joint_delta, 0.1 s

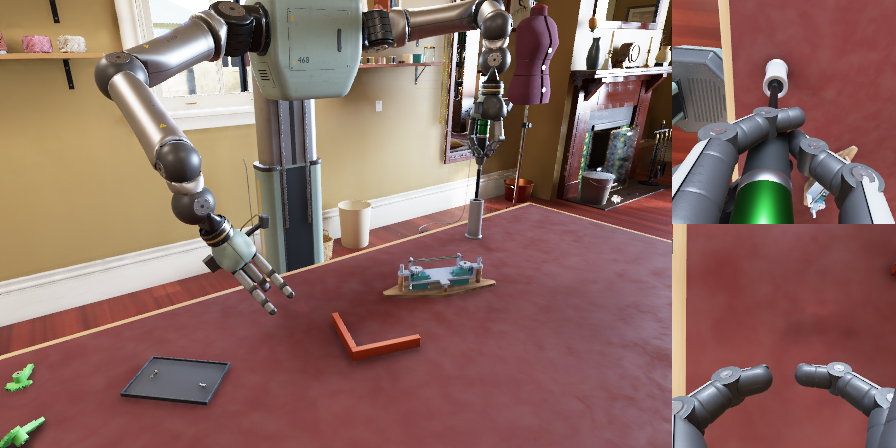R joints 54 63 -82 76 -56 20 100, 475 -366 819, 0 50 -87, 100 0 0, 15, tips 0 -18 129, 23 100 132, 0 15 130, -23 103 129. L joints 108 61 -116 115 -74 4 -37, 468 319 1019, 3 -5 -100, 100 0 3, 22, tips 0 9 145, 23 6 140, 0 -31 149, -23 2 142. Torso joints 827. Base. Camera 1251 -668 1256, -79 50 -35, 54 84 -2

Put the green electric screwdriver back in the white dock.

R500500500500500500500499t500500500i500504496m500500500r500500500 L468496493490526475493485t500476487i500500500m500540484r500500499 B500500500
